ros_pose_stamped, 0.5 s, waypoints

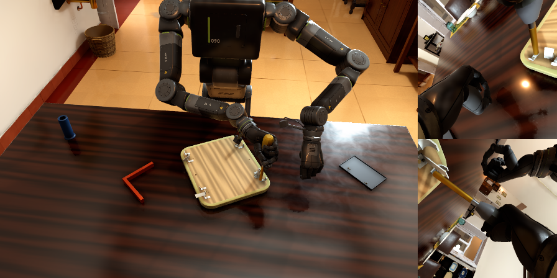R 598 170 180, 99 0 -10, -1 99 -10, 0, tips 14 58 117, 22 47 123, 5 40 118, -10 39 73, -22 37 70. L 510 319 48, 0 0 -100, -100 0 0, 0, tips 17 -41 107, 19 -51 108, 7 -44 69, -10 -41 61, -22 -40 55. Base. Camera 1300 66 943, -73 -8 -68, -10 99 -1
right_pose: {position: {x: 0.5976, y: 0.1703, z: 0.1802}, orientation: {x: -0.038, y: 0.742, z: -0.035, w: 0.668}}
right_gripper: {position: 0.0000}
right_thumb: {thumb_x: 0.0144, thumb_y: 0.0584, thumb_z: 0.1168}
right_index: {index_x: 0.0218, index_y: 0.0472, index_z: 0.1228}
right_middle: {middle_x: 0.0050, middle_y: 0.0401, middle_z: 0.1181}
right_ring: {ring_x: -0.0099, ring_y: 0.0386, ring_z: 0.0730}
right_little: {little_x: -0.0221, little_y: 0.0368, little_z: 0.0700}
left_pose: {position: {x: 0.5097, y: 0.3189, z: 0.0478}, orientation: {x: -0.707, y: 0.707, z: 0.000, w: 0.002}}
left_gripper: {position: 0.0000}
left_thumb: {thumb_x: 0.0166, thumb_y: -0.0413, thumb_z: 0.1068}
left_index: {index_x: 0.0192, index_y: -0.0510, index_z: 0.1079}
left_middle: {middle_x: 0.0065, middle_y: -0.0438, middle_z: 0.0687}
left_ring: {ring_x: -0.0101, ring_y: -0.0408, ring_z: 0.0610}
left_little: {little_x: -0.0216, little_y: -0.0397, little_z: 0.0553}
base: {forward: 0.0000, left: 0.0000, turn_left: 0.000}

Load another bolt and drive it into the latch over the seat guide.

right_pose: {position: {x: 0.6009, y: 0.1713, z: 0.1802}, orientation: {x: -0.038, y: 0.742, z: -0.035, w: 0.668}}
right_thumb: {thumb_x: 0.0164, thumb_y: 0.0636, thumb_z: 0.1142}
right_index: {index_x: 0.0199, index_y: 0.0384, index_z: 0.1189}
right_middle: {middle_x: 0.0050, middle_y: 0.0423, middle_z: 0.1195}
right_ring: {ring_x: -0.0099, ring_y: 0.0406, ring_z: 0.0657}
right_little: {little_x: -0.0199, little_y: 0.0389, little_z: 0.0599}
left_pose: {position: {x: 0.5098, y: 0.3185, z: 0.0478}, orientation: {x: -0.707, y: 0.707, z: 0.000, w: 0.002}}
left_gripper: {position: 0.0004}
left_thumb: {thumb_x: 0.0177, thumb_y: -0.0438, thumb_z: 0.1055}
left_index: {index_x: 0.0200, index_y: -0.0482, index_z: 0.1064}
left_middle: {middle_x: 0.0064, middle_y: -0.0440, middle_z: 0.0686}
left_ring: {ring_x: -0.0102, ring_y: -0.0408, ring_z: 0.0610}
left_little: {little_x: -0.0214, little_y: -0.0397, little_z: 0.0554}
base: {forward: 0.0000, left: 0.0008, turn_left: 0.000}
